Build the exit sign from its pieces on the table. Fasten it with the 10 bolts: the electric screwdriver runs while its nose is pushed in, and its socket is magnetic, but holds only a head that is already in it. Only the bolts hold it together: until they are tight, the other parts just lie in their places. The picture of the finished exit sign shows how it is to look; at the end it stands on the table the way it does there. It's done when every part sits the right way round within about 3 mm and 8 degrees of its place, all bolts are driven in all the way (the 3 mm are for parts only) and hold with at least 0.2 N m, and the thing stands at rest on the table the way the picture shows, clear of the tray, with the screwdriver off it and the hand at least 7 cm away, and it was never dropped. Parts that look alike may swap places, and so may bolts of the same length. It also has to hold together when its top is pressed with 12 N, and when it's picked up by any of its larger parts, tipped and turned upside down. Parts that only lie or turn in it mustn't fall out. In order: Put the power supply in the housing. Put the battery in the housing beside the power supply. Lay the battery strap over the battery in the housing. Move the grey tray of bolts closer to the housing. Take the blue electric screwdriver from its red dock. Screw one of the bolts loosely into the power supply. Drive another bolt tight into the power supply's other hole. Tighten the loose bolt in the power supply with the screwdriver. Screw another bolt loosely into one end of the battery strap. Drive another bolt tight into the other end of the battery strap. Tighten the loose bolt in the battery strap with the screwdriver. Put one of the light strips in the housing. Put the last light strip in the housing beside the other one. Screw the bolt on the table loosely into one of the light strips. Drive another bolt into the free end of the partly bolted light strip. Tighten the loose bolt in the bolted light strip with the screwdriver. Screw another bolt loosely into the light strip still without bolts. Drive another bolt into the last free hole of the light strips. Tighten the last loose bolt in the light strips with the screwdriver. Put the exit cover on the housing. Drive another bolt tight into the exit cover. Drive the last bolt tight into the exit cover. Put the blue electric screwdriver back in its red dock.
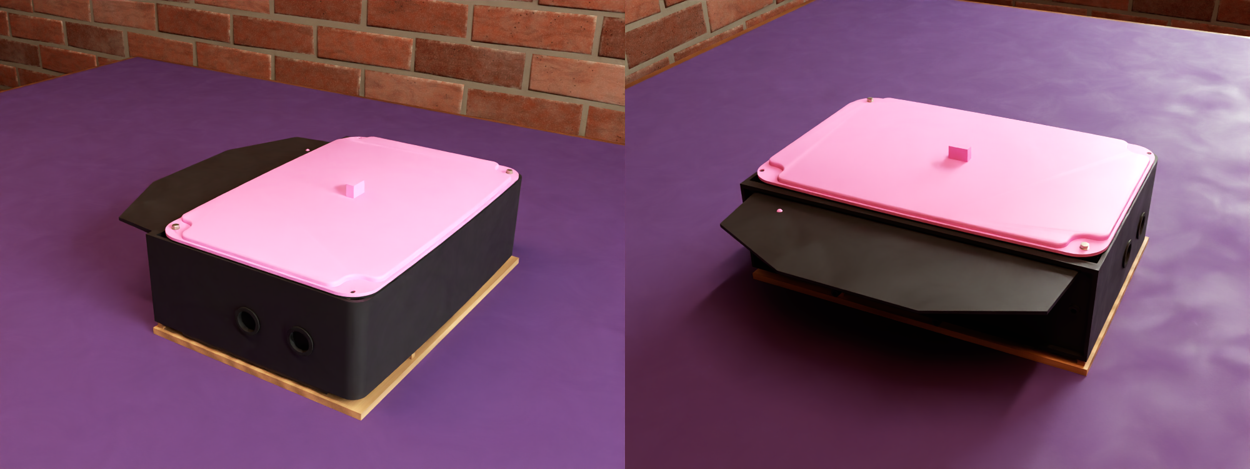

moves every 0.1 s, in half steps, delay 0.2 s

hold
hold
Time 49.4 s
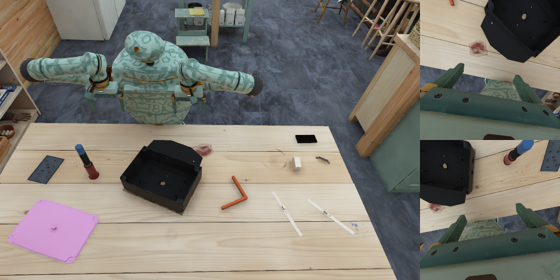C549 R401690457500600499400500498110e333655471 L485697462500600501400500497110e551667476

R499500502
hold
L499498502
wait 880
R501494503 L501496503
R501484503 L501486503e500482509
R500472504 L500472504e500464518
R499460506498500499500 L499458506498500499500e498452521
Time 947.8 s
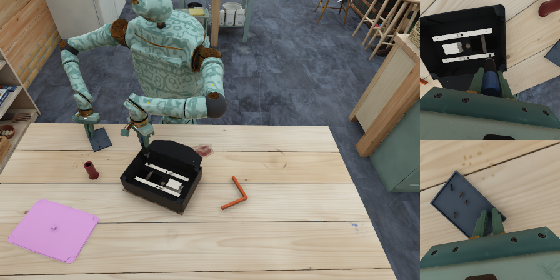C549 R349769488498594467400500505011e324684564 L437719434499600499427500568027e509654428

R501474498
R502478501
R501484503
hold
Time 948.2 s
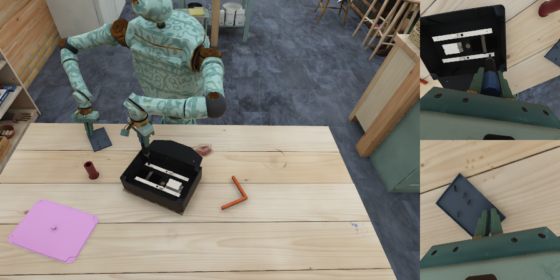C549 R349765487498594467400500505007e323682565 L437719434499600499427500568027e509654428

R500496500
hold
hold
hold
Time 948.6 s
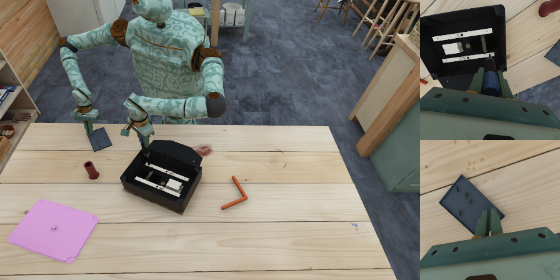C549 R349763488498594467400500505007e323682565 L437719434499600499427500568027e509654428

hold
hold
hold
hold
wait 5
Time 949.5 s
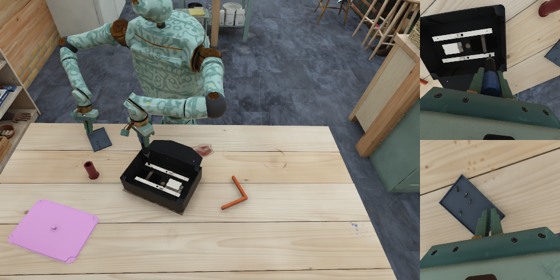C549 R349763488498594467400500505007e323682565 L437719434499600499427500568027e509654428

hold
hold
hold
hold
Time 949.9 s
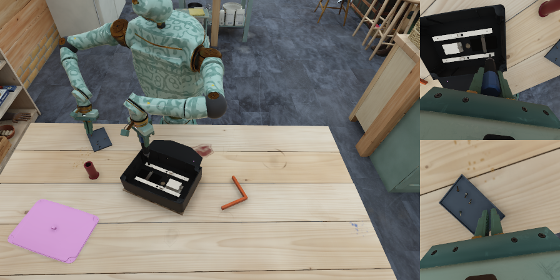C549 R349763488498594467400500505007e323682565 L437719434499600499427500568027e509654428

hold
hold
hold
hold
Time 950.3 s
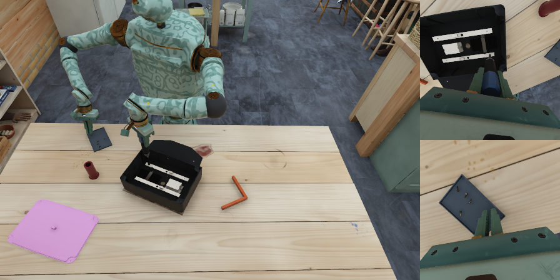C549 R349763488498594467400500505007e323682565 L437719434499600499427500568027e509654428

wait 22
R500502500
R501508494500498500500
R503514490
R502518492500498500500
R500518496
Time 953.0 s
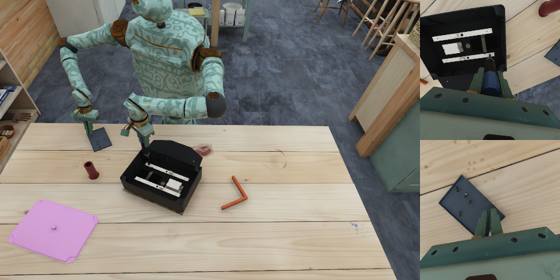C549 R349765486499594467400500504007e324683564 L437719434499600499427500568027e509654428

R500514500e499502493
R499508502
hold
hold
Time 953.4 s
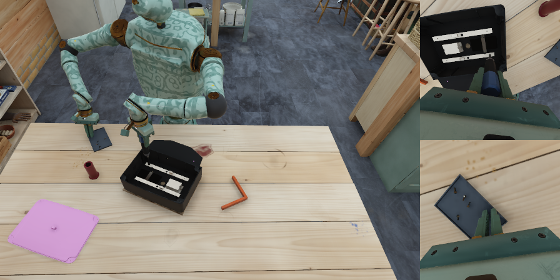C549 R349768486499594467400500503007e324684562 L437719434499600499427500568027e509654428

R501500503500500500504
R502500501500500500504
R502500501500500500497
R500498504
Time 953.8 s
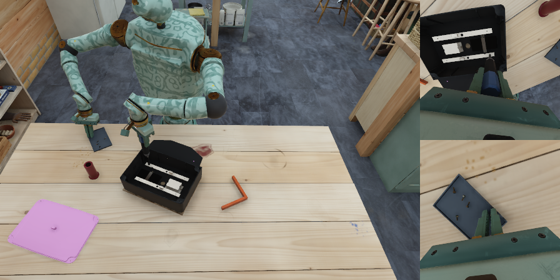C549 R349768486499594467400500503011e324684562 L437719434499600499427500568027e509654428

R500498509
R501500512
R501502512
R501502507
